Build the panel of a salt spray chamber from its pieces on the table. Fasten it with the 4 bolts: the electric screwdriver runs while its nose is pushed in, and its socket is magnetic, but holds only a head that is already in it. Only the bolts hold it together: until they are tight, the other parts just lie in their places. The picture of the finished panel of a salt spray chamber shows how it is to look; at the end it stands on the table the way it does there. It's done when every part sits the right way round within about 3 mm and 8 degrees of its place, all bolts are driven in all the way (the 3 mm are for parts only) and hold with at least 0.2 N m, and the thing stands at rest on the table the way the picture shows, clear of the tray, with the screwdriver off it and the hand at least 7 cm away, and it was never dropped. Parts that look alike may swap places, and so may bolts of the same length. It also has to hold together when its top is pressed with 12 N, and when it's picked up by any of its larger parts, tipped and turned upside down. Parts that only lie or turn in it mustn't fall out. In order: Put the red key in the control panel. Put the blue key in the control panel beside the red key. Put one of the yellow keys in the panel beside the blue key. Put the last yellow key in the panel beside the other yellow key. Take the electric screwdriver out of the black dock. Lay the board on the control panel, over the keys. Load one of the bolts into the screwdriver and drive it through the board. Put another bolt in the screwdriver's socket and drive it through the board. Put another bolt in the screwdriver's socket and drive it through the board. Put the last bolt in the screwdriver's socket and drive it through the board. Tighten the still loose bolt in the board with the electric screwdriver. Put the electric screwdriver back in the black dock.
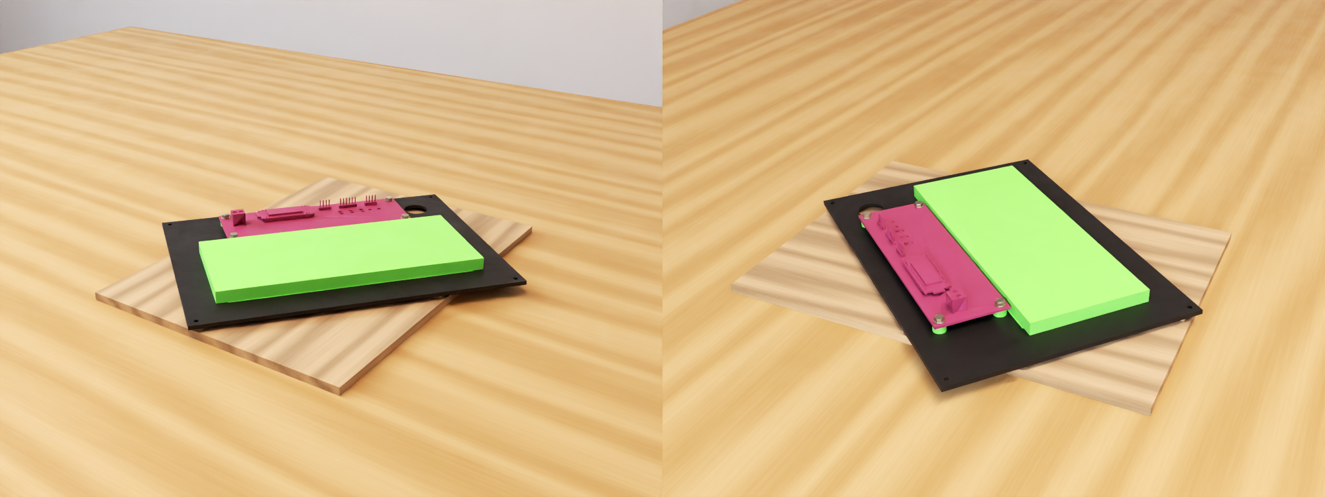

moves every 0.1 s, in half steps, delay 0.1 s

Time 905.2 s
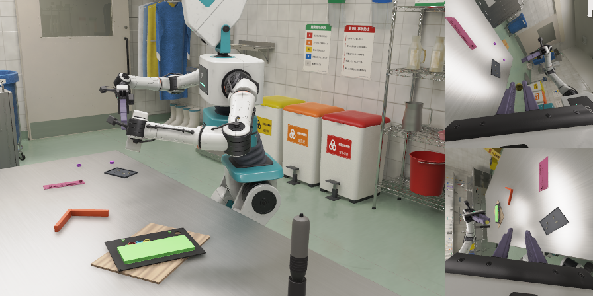C516 R397617733516565426487576564034e438583835 L424608661480536591523411540020e513585589

R457566556553500511500e467476474 L526538407457516517500
R457564556555500512500 L524538409460516516500
R457562556555500512500 L524538409460518516500e514468493
R458562554555500512500 L524538407460520516500
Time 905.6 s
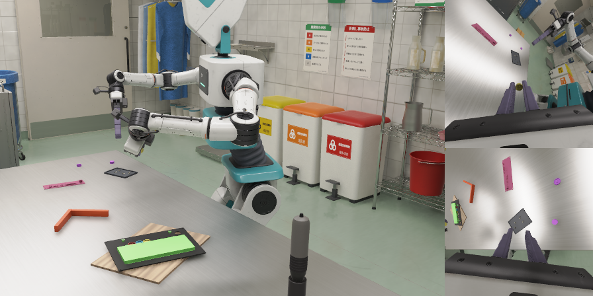C516 R387631746509590458481543588034e431579828 L430616641483560578541432561020e517578587

R458564550553500511500 L525536405460522514500
R464564543548500513500 L527536404461522512500
R479564530535500510500 L529536404461522510500
R490558516521500507500 L531534404461524508500
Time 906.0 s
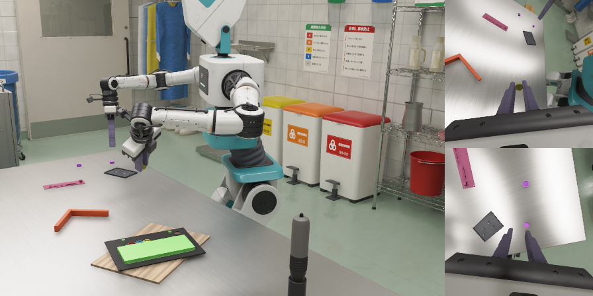C516 R379645756501600494479506598034e425579818 L436624619487580559558457570020e520574587

R496544507 L529532404459526508500
R498526502 L527530404460528506500
R500512500 L529530404463528502500
L529530402463528500500
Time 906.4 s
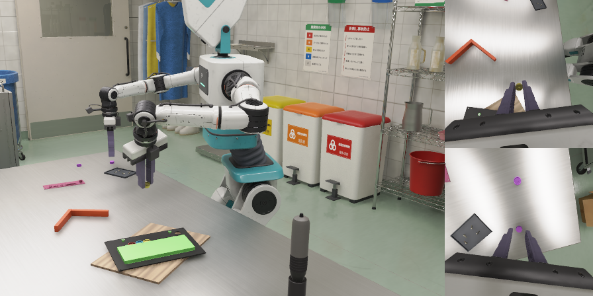C516 R378654758500600500479500598034e425582817 L443631598493593536574481565020e522571587

L532532400463528500500
L531532402464528498500
L526534407466526497500
L522542419472522496500
